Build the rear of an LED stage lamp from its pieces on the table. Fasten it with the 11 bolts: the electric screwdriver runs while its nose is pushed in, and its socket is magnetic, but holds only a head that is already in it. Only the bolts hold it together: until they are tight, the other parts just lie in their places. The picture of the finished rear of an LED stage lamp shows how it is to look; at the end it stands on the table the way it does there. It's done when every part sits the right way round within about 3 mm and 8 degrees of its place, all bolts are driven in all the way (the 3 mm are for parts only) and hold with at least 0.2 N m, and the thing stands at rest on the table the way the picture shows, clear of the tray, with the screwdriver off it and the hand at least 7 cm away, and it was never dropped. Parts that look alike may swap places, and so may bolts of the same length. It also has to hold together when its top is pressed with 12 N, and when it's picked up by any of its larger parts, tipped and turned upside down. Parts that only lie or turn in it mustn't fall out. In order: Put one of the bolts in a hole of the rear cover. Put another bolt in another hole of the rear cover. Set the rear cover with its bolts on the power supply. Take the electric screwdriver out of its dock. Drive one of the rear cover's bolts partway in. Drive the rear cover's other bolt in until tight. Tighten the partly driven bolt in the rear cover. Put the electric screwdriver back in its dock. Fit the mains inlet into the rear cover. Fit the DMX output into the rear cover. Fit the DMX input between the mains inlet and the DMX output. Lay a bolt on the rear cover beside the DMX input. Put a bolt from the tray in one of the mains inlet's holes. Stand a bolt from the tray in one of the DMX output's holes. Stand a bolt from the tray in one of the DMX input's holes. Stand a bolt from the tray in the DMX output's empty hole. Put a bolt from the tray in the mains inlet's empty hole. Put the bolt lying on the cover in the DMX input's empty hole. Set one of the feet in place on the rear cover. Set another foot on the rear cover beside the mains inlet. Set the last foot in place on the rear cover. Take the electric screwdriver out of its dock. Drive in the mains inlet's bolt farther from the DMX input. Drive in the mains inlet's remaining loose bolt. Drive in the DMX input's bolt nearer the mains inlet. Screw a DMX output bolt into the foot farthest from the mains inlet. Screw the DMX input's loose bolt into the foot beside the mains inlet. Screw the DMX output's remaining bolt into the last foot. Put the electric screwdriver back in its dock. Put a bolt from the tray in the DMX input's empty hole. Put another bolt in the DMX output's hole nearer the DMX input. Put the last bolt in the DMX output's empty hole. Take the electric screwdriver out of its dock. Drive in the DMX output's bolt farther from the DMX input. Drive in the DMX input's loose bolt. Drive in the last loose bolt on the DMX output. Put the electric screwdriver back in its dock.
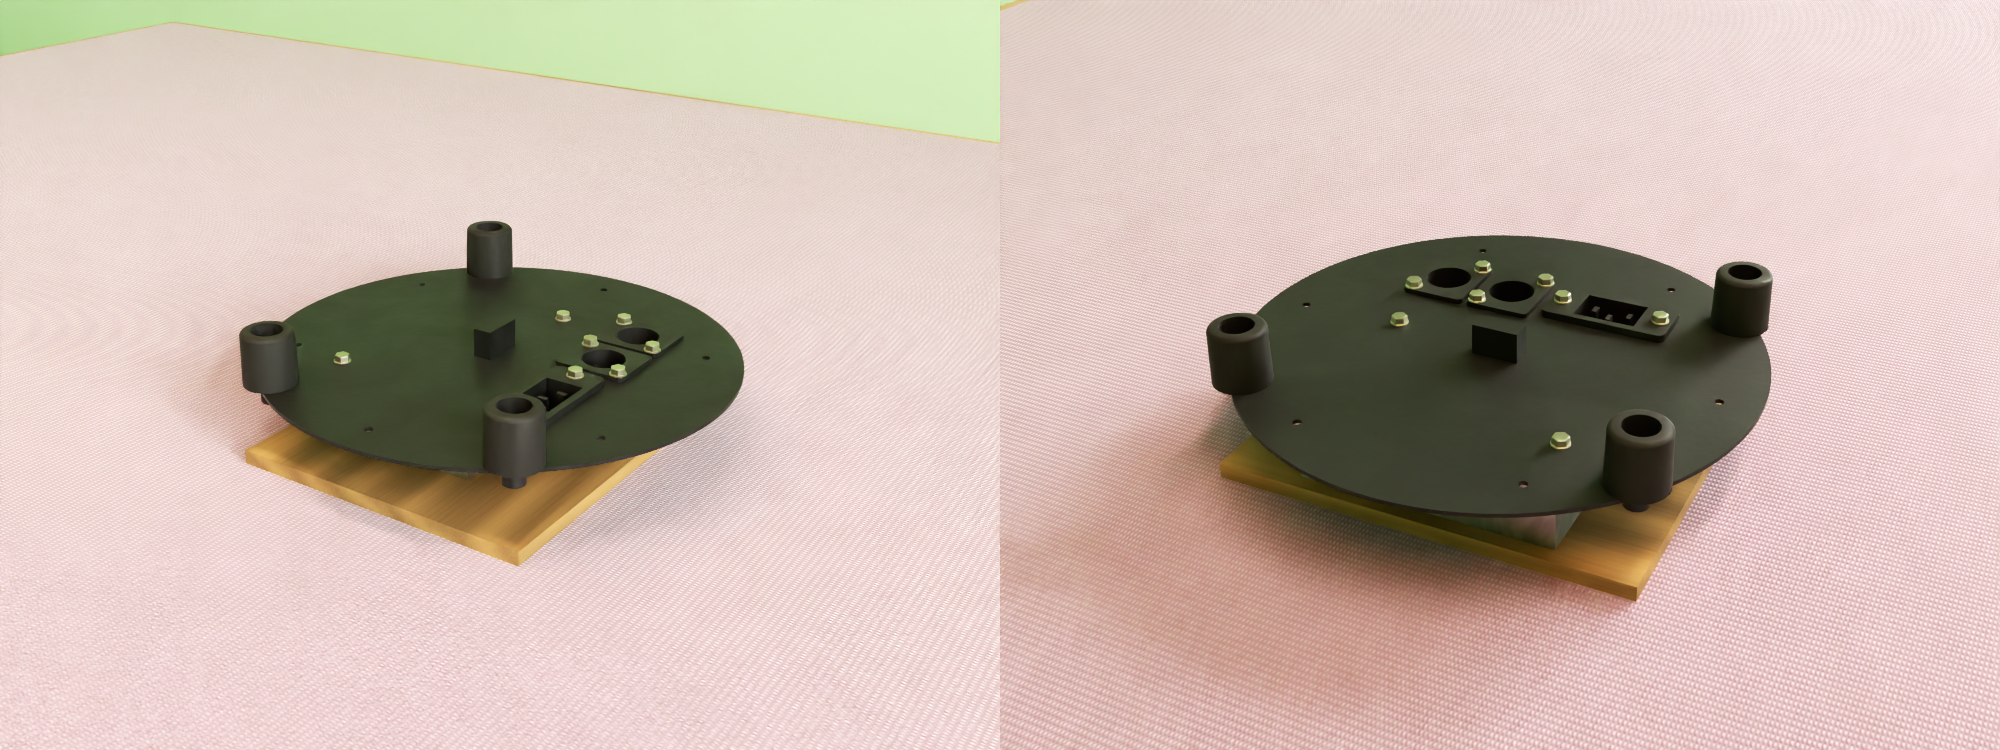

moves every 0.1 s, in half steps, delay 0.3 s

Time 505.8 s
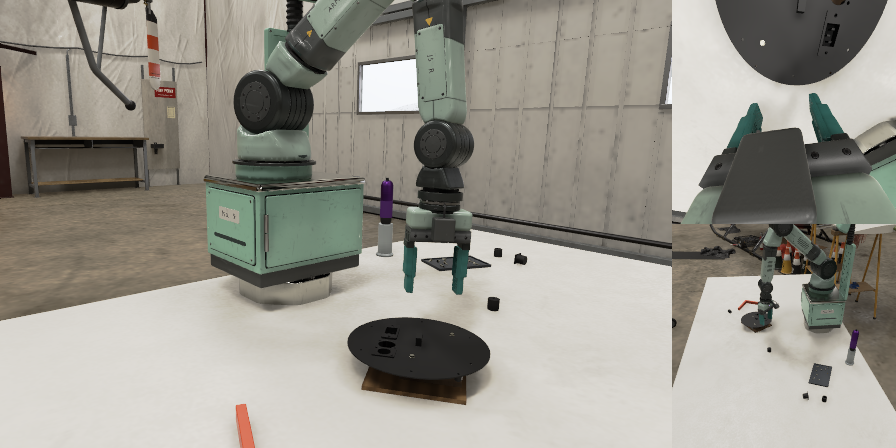C511 R548559444496600495400496493069e533422459

R556494582494482502500
R556494582494482502500
R558496586494482500500
R556498586492482500500
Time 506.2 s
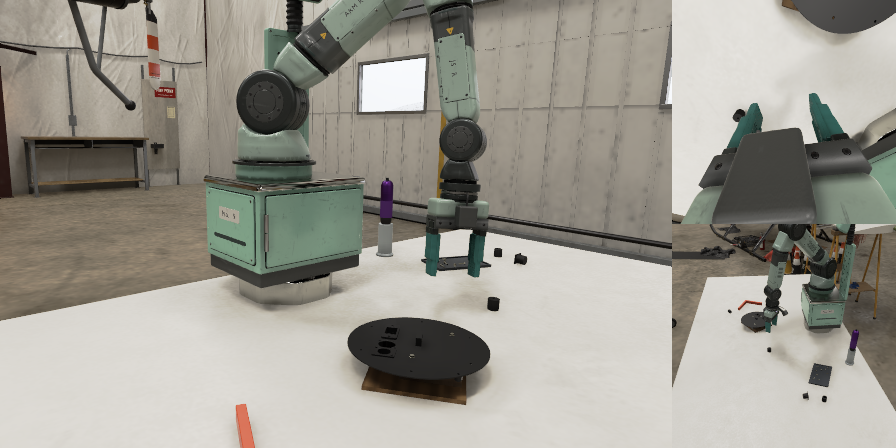C511 R560558462496599490402494480069e540422480

R554498586492482500500
R556498588492484498500
R558498586492484496500
R558500586490482496500
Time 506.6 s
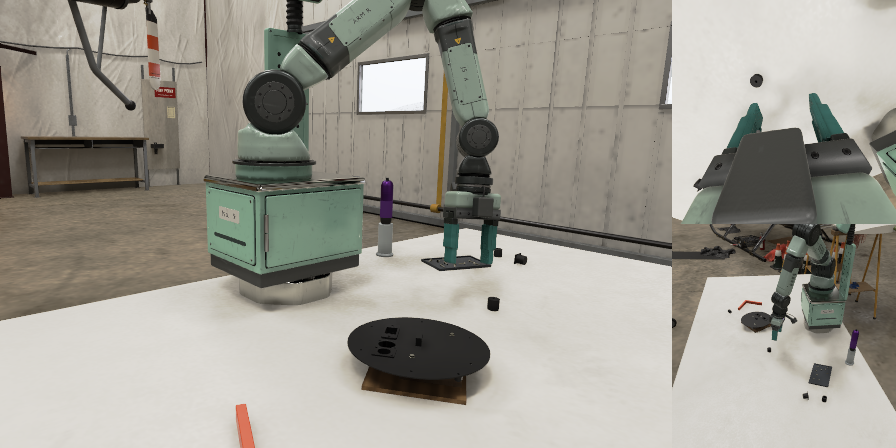C511 R572557480497599484406492468069e542425501

R556500586490482496500e493526574
R556502584490484496500
R558504588492484494500
R558502588492484494500
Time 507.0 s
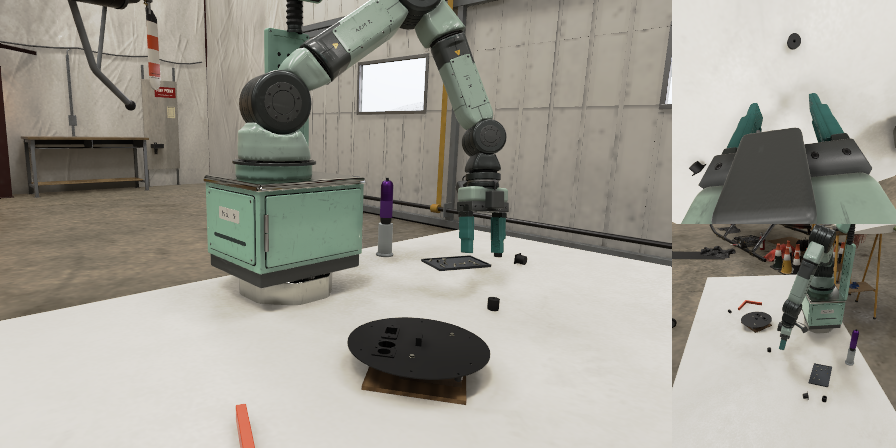C511 R582557496501597477410492458069e541430519

R558502586492486492500
R558504586492486492500
R556504584492484490500
R556504586492484490500
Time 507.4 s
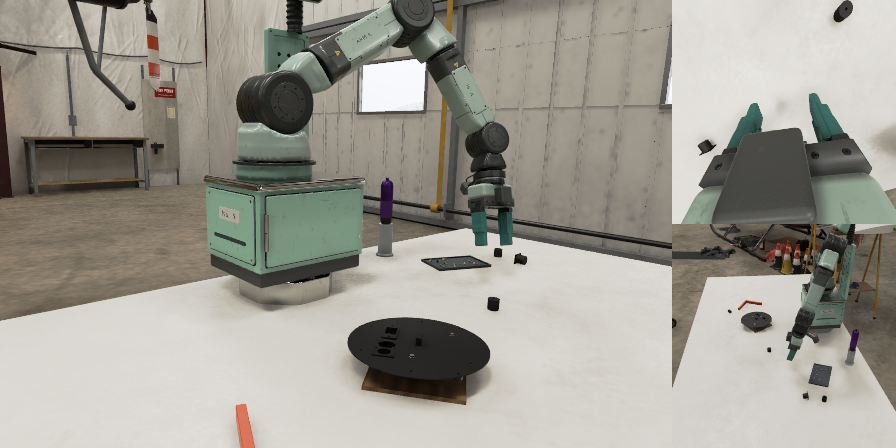C511 R596558517509595471415492448069e539437533

R556506586491486488500
R556508584493486488500
R556510584493486488500
R554514580493486486500
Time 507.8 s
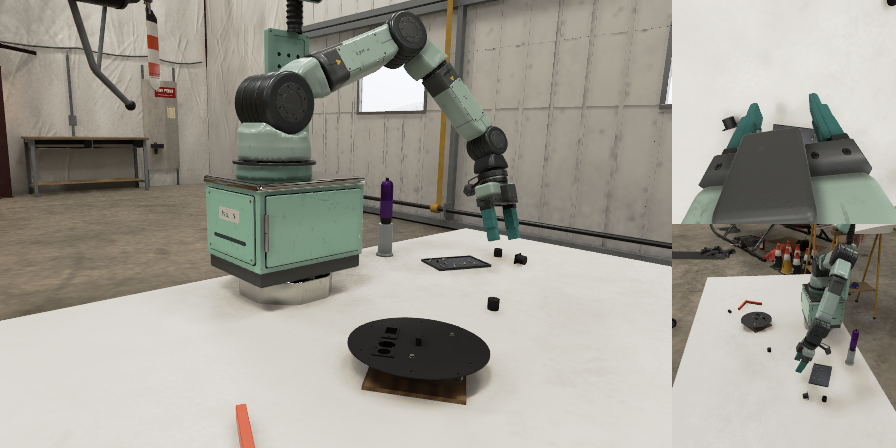C511 R607558533518593467420494440069e537448544

R547516572495488488500
R538518554498490490500
R528516537498494492500
R517514521500496494500
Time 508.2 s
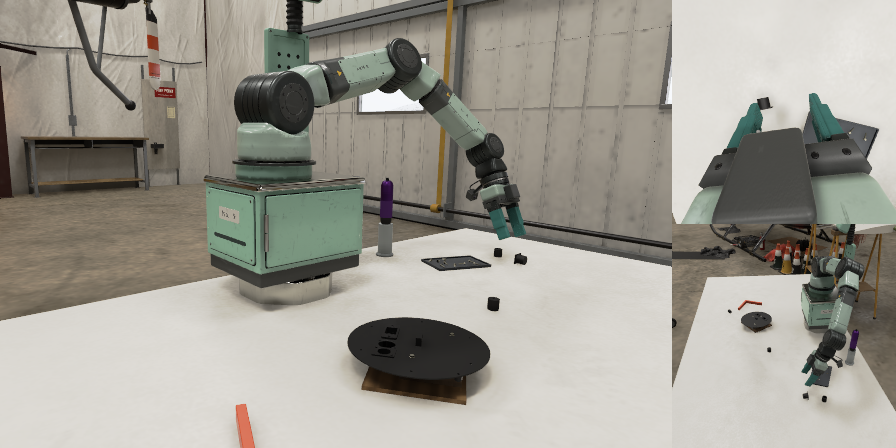C511 R618561551529589465426498433069e537462551

R510508508
R504504502
hold
hold
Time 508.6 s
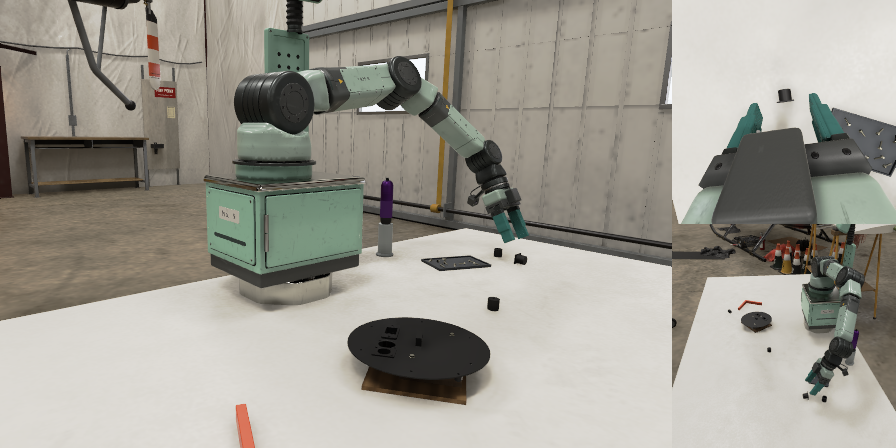C511 R622564556534588465428500430069e538468552

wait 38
R500502498
R500510498
R500520498500502500475
R500526498500504500500
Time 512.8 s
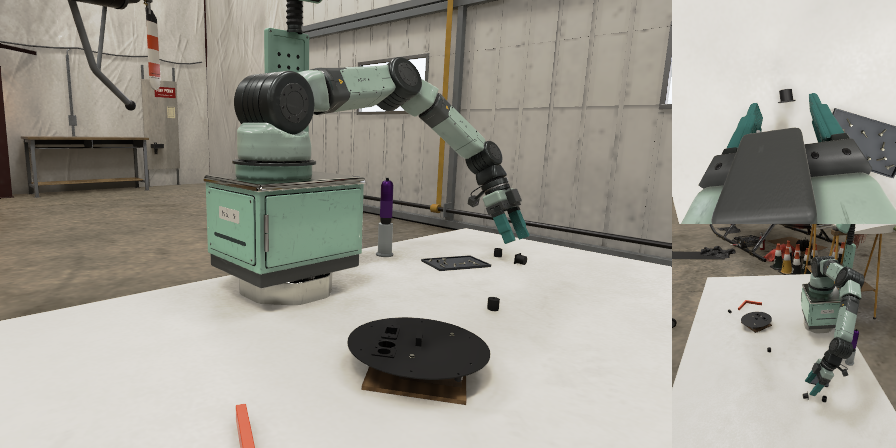C511 R622564556534588466428500430069e538468552

R502526498
R502524496500502500500
R502516498
hold
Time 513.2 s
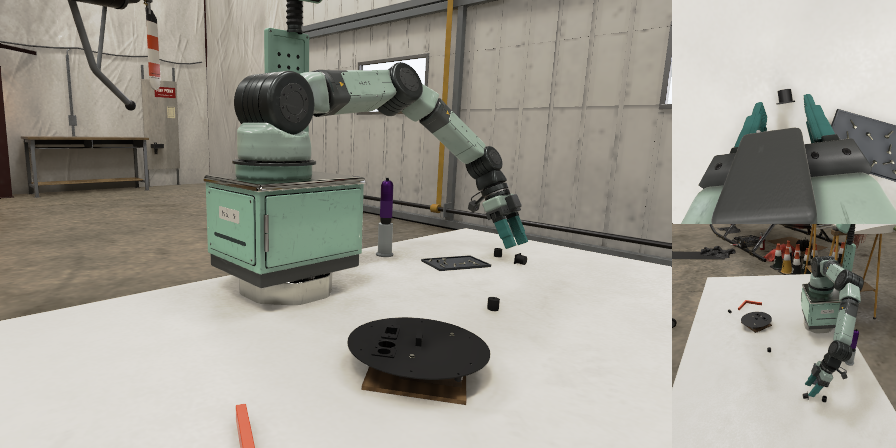C511 R622569556533588465427500432043e539473552

R500502500
hold
hold
hold
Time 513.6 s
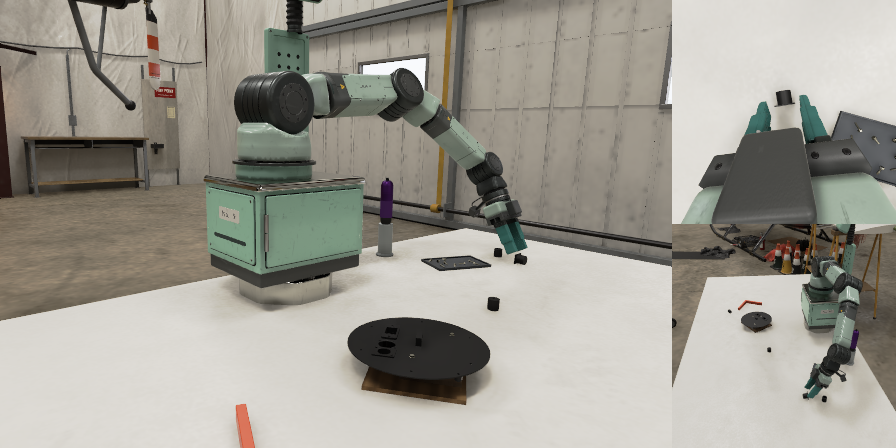C511 R623571555533588465427500432044e539475552

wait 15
R500504500
R502508500
R502514498500502502500
R502516496
R504518494
R504518496
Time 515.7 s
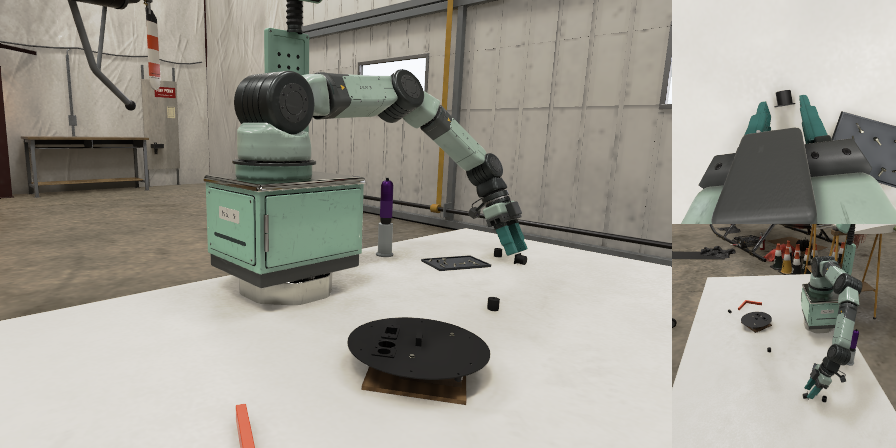C511 R623573555532588465426500433044e540476552

R502514498
R500508500
hold
hold
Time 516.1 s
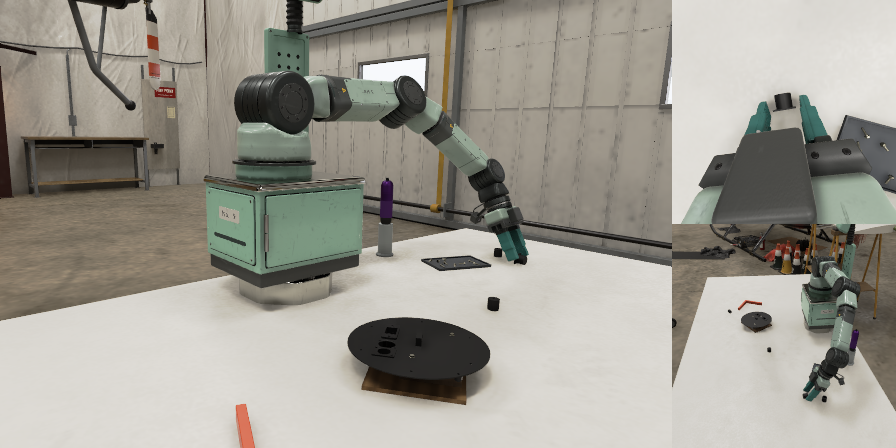C511 R623576554532588464426500433044e541480551

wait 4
R500500500500500500460
R500500500500500500460
R500500500500500500460
R500500500500500500460
hold
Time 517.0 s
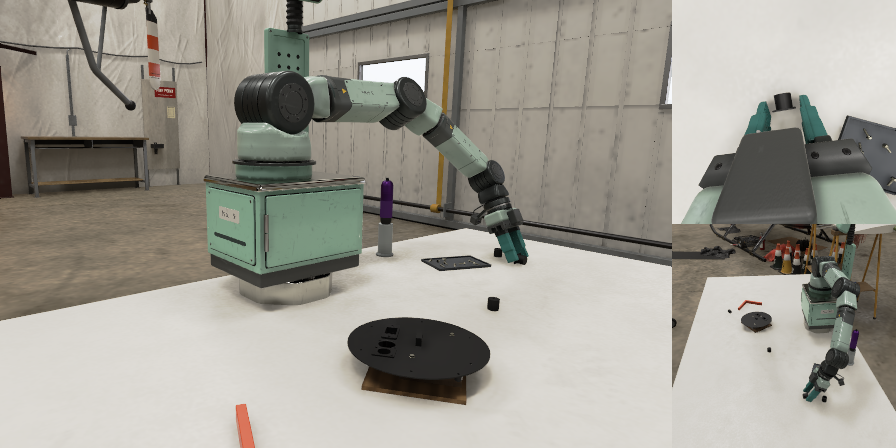C511 R623577554532588465426500433041e541480551

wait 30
R500496498
R500488496
R496474492502500502500
R489460482506500506500
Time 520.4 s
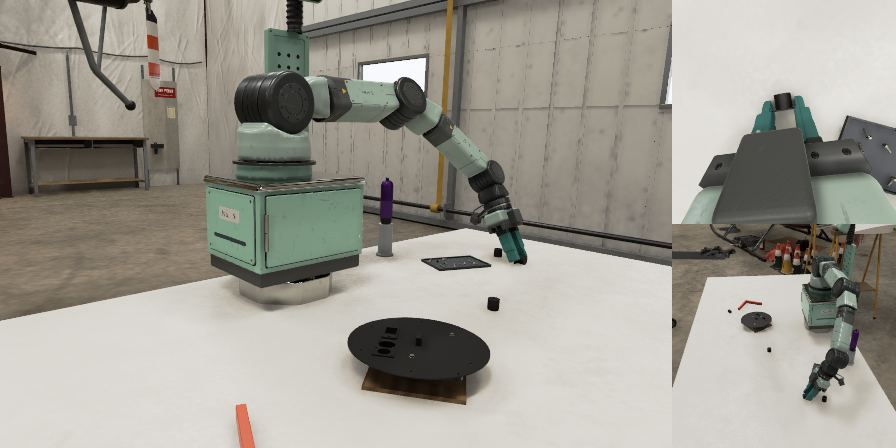C511 R623577554532588465426500433030e541479551

R481448467513500511500
R472442451517500515500
R465440439519500519500
R459442430523500523500
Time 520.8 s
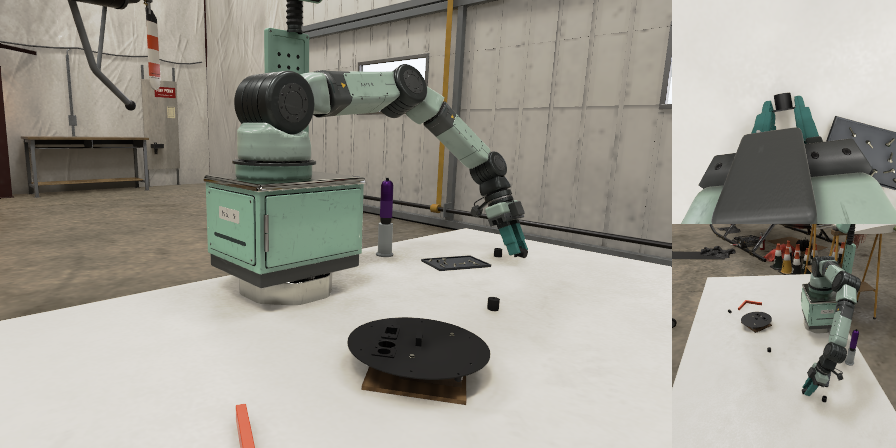C511 R621569550528591469426500432030e541467548

R457448422525500525500
R454454418527500525500
R452460418529502527500
R450466416529502527500
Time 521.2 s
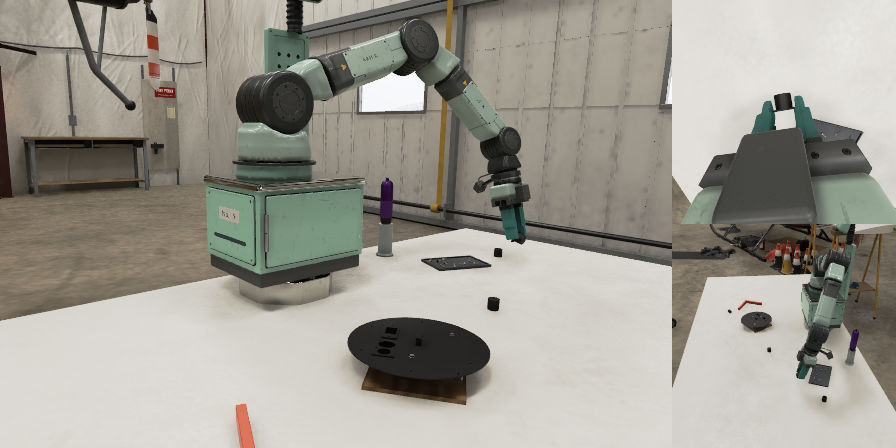C511 R613557535514598484426500432030e545445531

R450476412529500527500
R450484412529500529500
R450490412529500529500
R450496416529500527500
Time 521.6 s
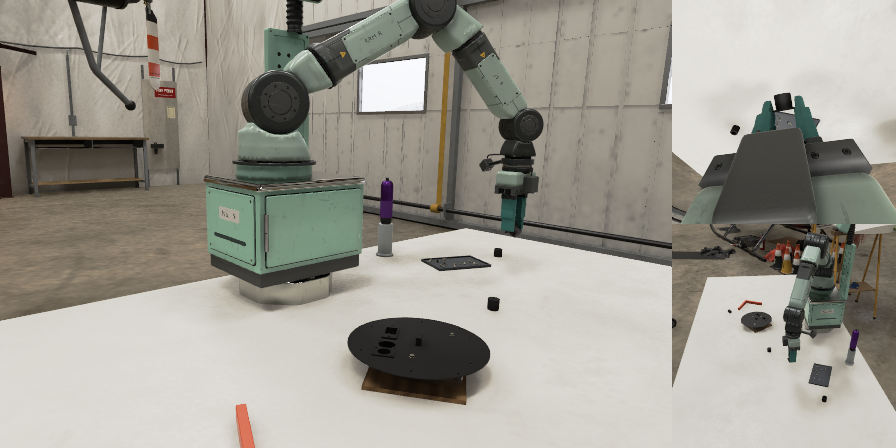C511 R602550517496600505426500433030e547433505

R450506414529500527500
R452512416527500527500
R454518414527500527500
R452526414529500527500
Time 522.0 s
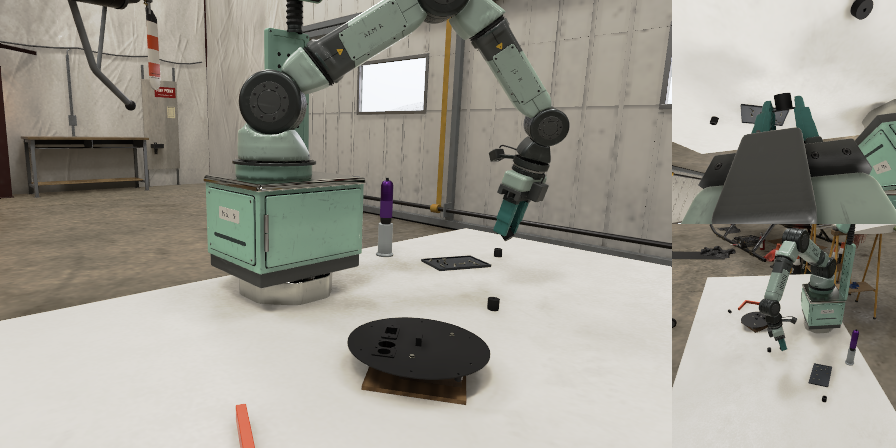C511 R590549496474592528426500433030e549434482

R452534414529502525500
R452540416527500525500
R452548420525500525500
R455554426525500523500
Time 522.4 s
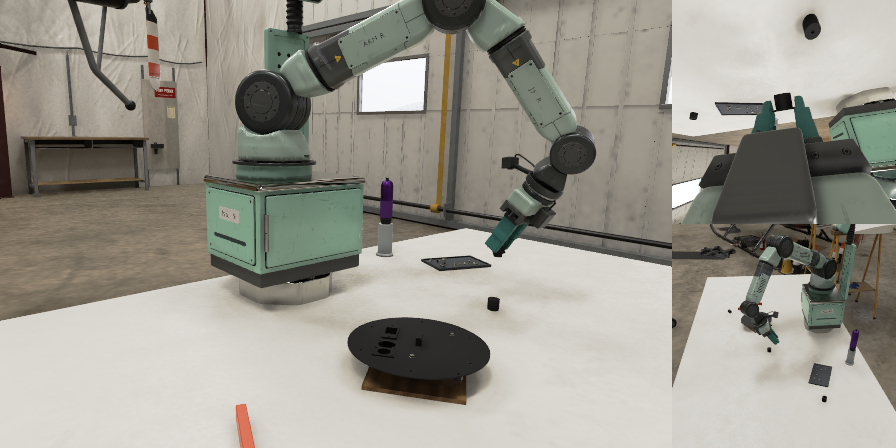C511 R581554480459580544426500433030e552446462

R459560432523500521500
R465560441519500517500
R474554457513500513500
R483544471508500510500
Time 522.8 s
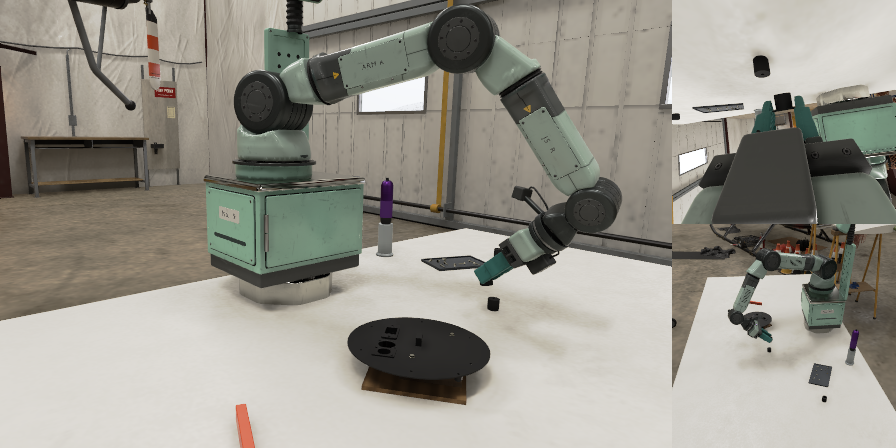C511 R571567463446560559426499433030e552466447

R491528486
R498516494
hold
hold
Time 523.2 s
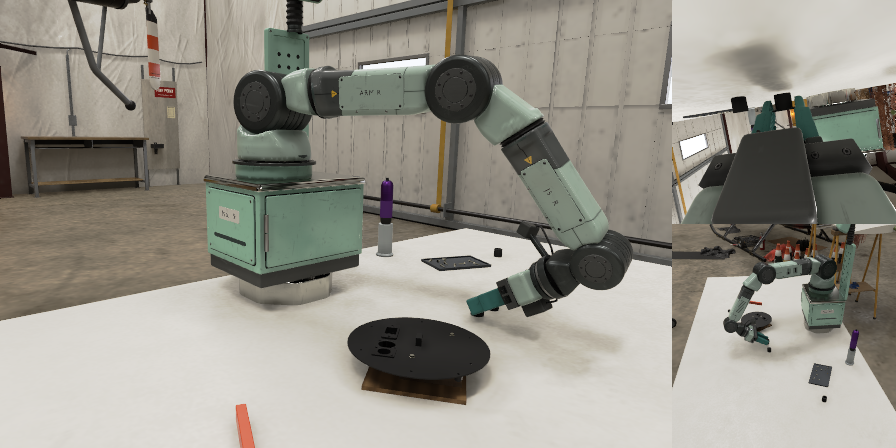C511 R567574457443553562426499433030e552481442

R500500502500500500500
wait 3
R500502500
hold
R502504500
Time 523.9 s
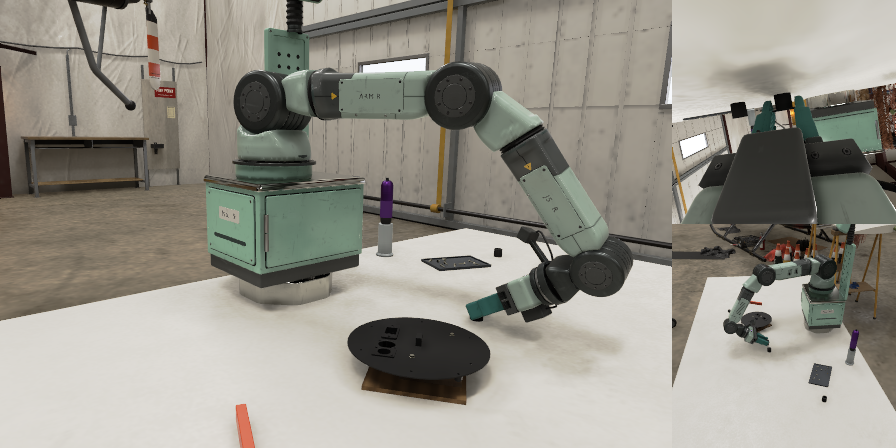C511 R567575457443553562426499433030e552482442

R500500500
hold
hold
hold
hold
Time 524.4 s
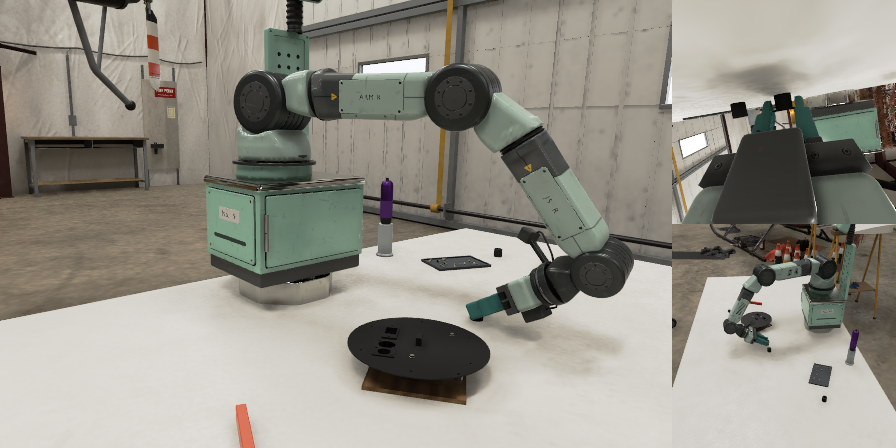C511 R567575457443553562426499433030e552482442

hold
hold
hold
R502500500500500500515
R502500500500500500513
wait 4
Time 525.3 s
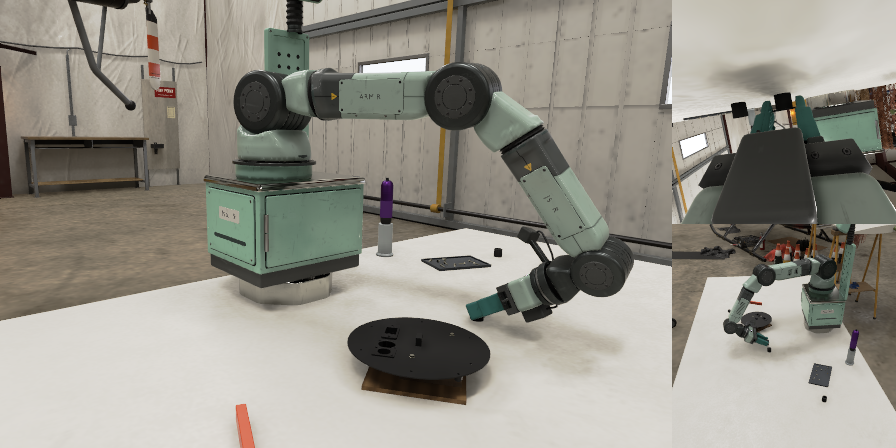C511 R568575457443553562426499433045e552482442

hold
hold
hold
hold
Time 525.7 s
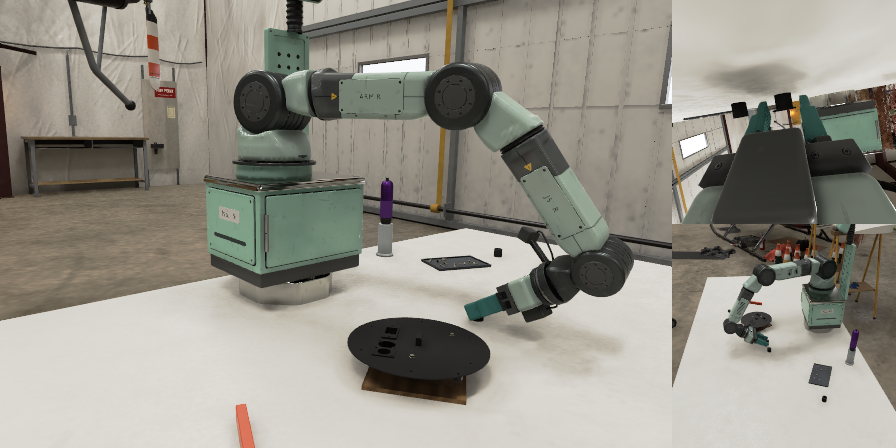C511 R568575457443553562426499433043e552482443

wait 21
R500498500
R500494500500500498500
R500488500498500496500
R500484500492500492500
R502484498485500489500
R502484498481500483500
R500488498477500479500
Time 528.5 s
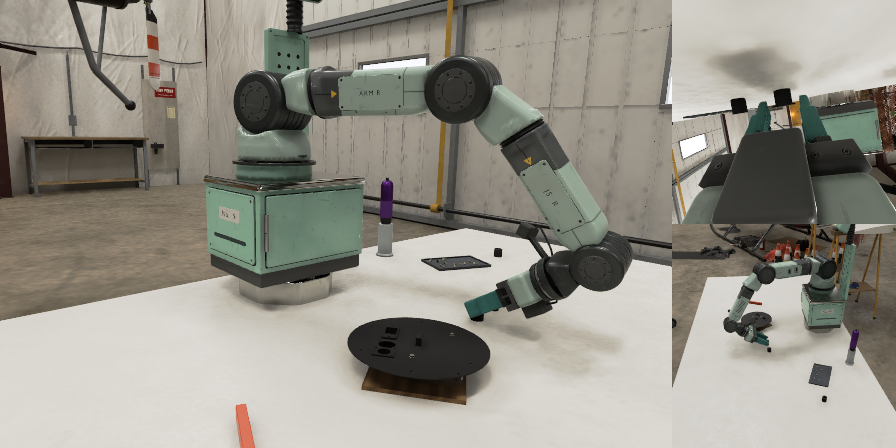C511 R568573457444557561426499433043e552477443

R500490498473500475500
R502492498471500473500
R502492498471500473500
R502492500471500473500
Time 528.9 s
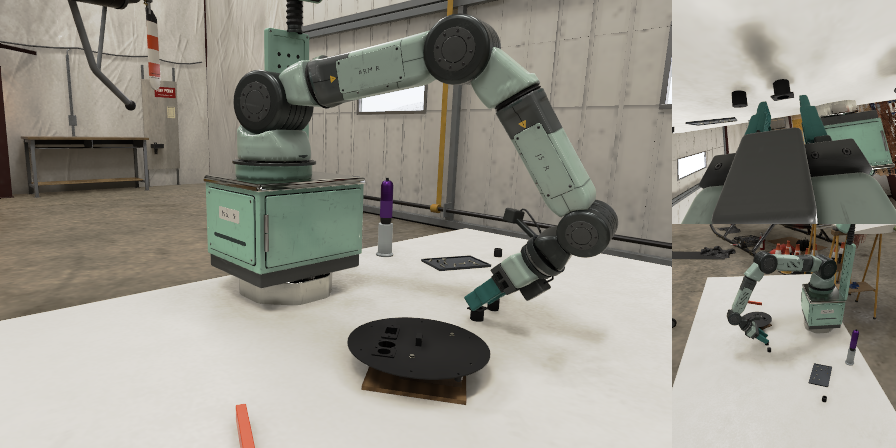C511 R568570457454574550426500433043e550461446

R500492500471500475500
R500492498471500475500
R502492498471500475500
R502492498473500475500
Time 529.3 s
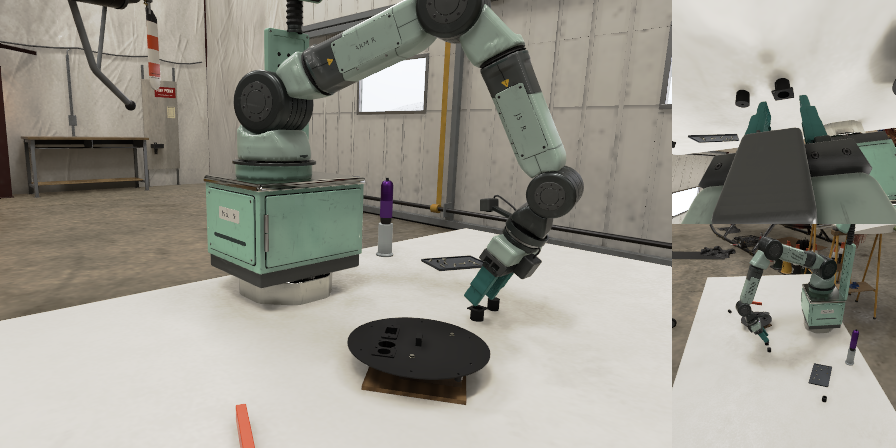C511 R568569457471590532426500433043e547445452

R502494500473498475500
R500498500473500477500
R502500500479500481500
R502502498485500487500
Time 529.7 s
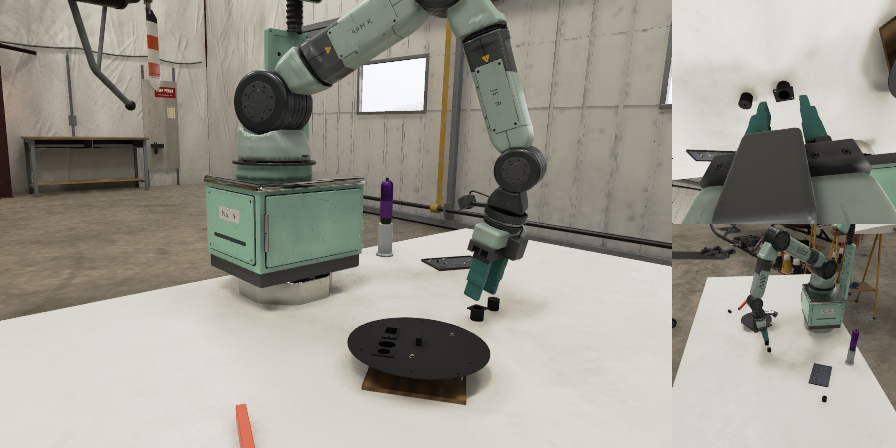C511 R569567457488599512426500433043e544434461

R500506500492500492500
R500508502496500496500
R500504500498500498500
hold
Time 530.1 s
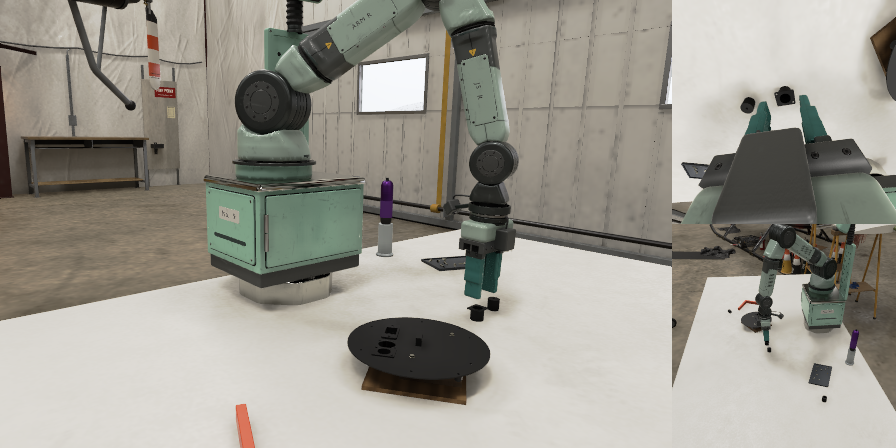C511 R569568457499600501426500433043e545432467

hold
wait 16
R500504500
R498506500
R498512500
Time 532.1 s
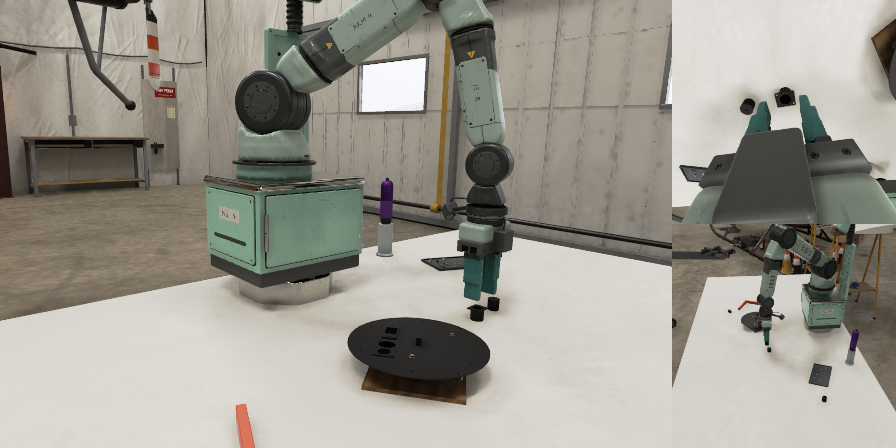C511 R569568457500600500426500433043e545432467

R496518502
R498520502
R498520502
R498518500
